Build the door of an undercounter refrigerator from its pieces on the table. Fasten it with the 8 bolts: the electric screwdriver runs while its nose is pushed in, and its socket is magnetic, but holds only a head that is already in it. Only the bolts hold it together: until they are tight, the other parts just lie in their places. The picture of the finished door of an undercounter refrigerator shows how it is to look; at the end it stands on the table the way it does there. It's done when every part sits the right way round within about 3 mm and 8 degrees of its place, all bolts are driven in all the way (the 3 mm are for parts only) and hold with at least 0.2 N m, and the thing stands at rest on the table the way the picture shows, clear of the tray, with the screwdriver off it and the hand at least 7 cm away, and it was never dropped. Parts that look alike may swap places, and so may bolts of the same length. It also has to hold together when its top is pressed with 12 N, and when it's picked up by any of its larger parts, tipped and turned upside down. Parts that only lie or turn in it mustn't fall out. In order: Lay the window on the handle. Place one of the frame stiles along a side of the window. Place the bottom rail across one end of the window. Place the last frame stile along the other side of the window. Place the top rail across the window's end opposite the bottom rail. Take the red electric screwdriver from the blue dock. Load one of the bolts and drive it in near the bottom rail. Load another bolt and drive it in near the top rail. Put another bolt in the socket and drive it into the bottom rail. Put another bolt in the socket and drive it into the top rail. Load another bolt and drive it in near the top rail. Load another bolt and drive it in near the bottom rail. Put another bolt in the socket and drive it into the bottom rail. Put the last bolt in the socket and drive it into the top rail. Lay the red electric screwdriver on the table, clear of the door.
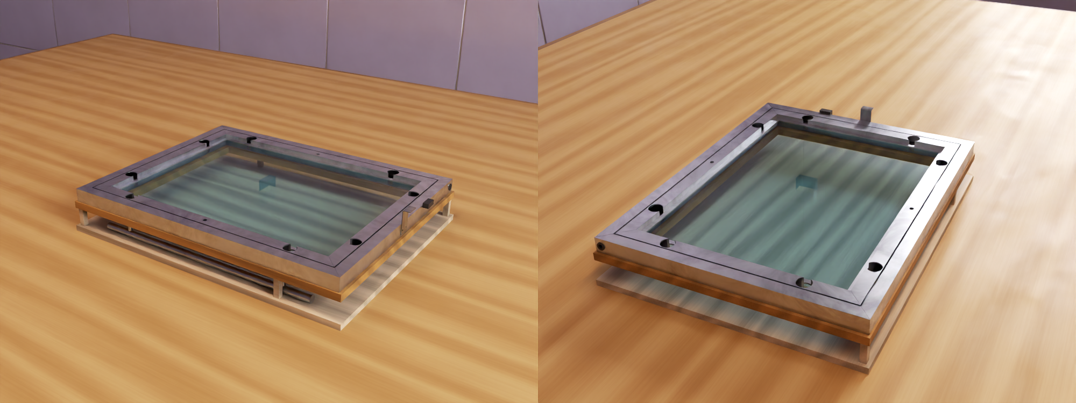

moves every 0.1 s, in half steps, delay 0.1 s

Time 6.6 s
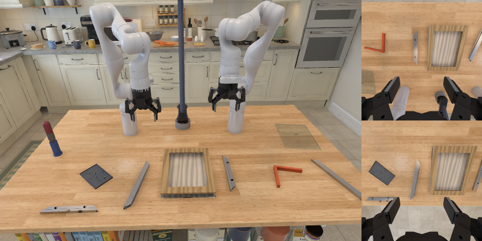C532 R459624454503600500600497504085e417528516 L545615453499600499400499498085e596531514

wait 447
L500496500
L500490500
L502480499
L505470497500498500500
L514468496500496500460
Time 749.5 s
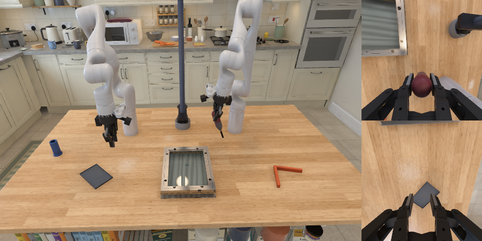C532 R423651452500600497499497400036e402530516 L546648498493596526492473596034e579525535

L599546524525464451500
L598550515524462449500
L598554509524462447500
L594556499526462447500
L590558492526460447500
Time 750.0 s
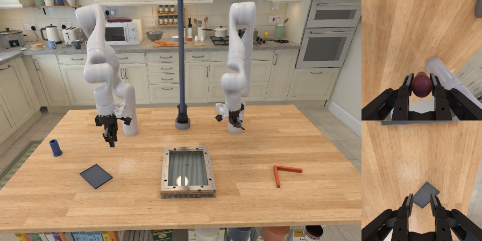C532 R423651452500600497499497400036e402530516 L571662501521584549448467578034e564533510

L584560484526460447500
L578564478526462449500
L574564470524464449500
L567564464523464451500
L557562463519468458500
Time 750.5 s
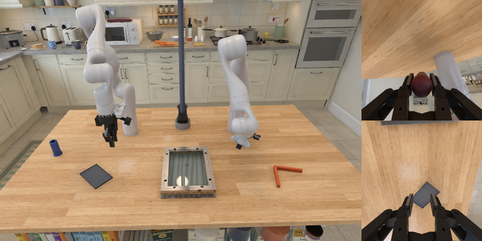C532 R423651452499600497499497400036e402530516 L592679494531558575413486547034e550565471

L545562468516474467500
L532554476511482476500
L519544485508490486500
L509528492504496493500
L503518497
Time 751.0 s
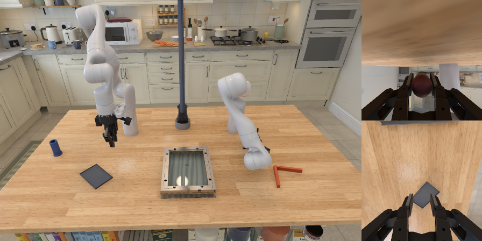C532 R423651452500600497499497400036e402530516 L600692488529544585405499532034e551590454

L501510498
hold
hold
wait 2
L500498500502500499500
hold
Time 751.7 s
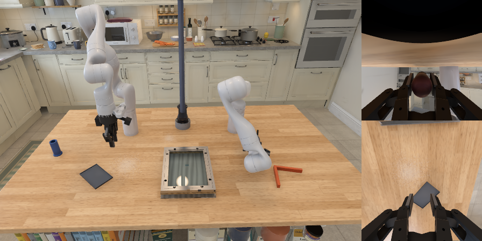C532 R423651452500600497499497400036e402530515 L600693488529544585405500532034e551592454

L500498500
hold
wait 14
L500500500
L500504500
L500508500
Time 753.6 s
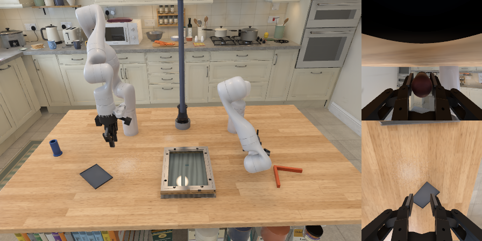C532 R423651452500600497499497400036e402530516 L600694488529544585405500532034e551592454

L500512500
L500512500
L500510500
L500506500
L500504500
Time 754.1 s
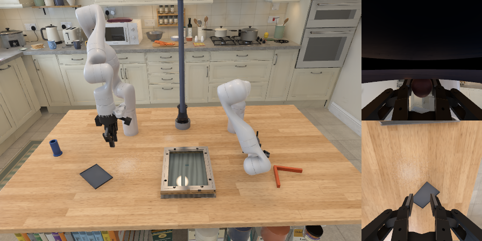C532 R423651452500600497499497400036e402530516 L600697488529544585405500532034e550595453

hold
hold
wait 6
L500500500500500500522
hold
hold
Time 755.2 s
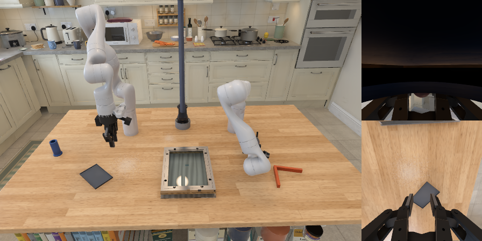C532 R423651452500600497499497400036e402530516 L600697488529544585405500532034e551595453

hold
hold
hold
hold
hold
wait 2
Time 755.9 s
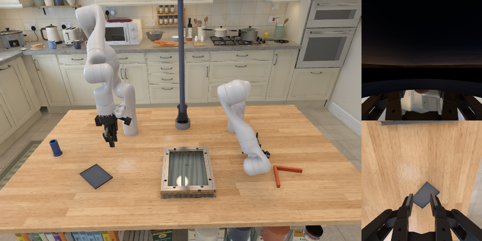C532 R423651452500600497499497400036e402530516 L600697488529544585405500532056e550595453

hold
hold
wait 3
L500494500
L500488500
L499476498
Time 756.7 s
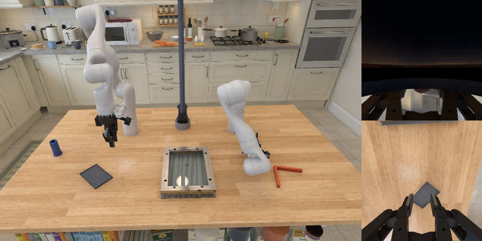C532 R423651452500600497499497400036e402530516 L600696488529544585405500532056e550594453

L499466498
L498452491e508460515
L496440484
L491434474
L488430469
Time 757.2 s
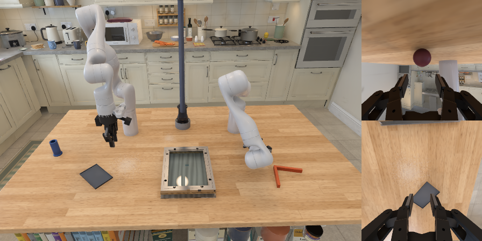C532 R423651452500600497499497400036e402530515 L599683485529544585405500532056e551584457

L487436467
L489444467
L492460477
L494472484
L496486493
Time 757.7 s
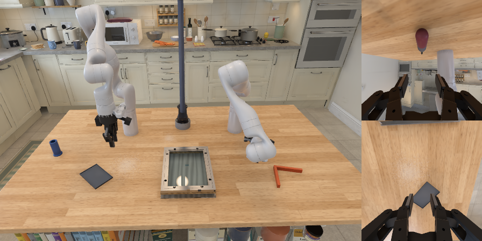C532 R423651452500600497499497400036e402530515 L596670478529544585405500532056e551578461

L499494496
hold
hold
hold
hold
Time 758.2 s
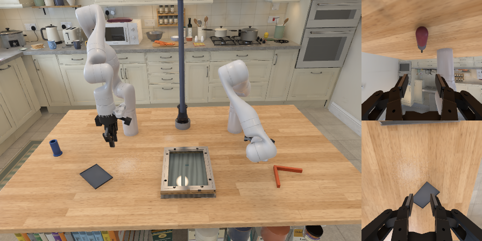C532 R423651452500600497499497400036e402530516 L596669477529544585405500532056e551578461

hold
hold
hold
hold
hold
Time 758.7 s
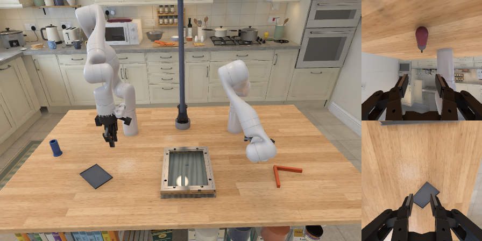C532 R423651452500600497499497400036e402530516 L596669477529544585405500532056e551578461

done
